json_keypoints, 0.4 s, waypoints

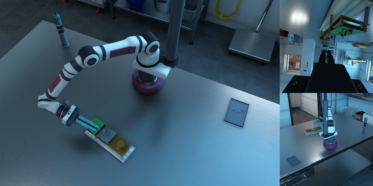R 427 -56 125, -5 95 -30, -100 -5 -2, 6. Camera 804 348 1128, -52 -25 -82, -44 90 0
{"arm": {"points": [432.4, -170.2, 161.5, 439.8, -55.3, 125.5, 413.7, -56.7, 125.1]}}

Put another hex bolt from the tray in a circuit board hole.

{"arm": {"points": [423.1, -193.5, 121.4, 433.4, -77.8, 89.7, 413.2, -77.7, 89.8]}}
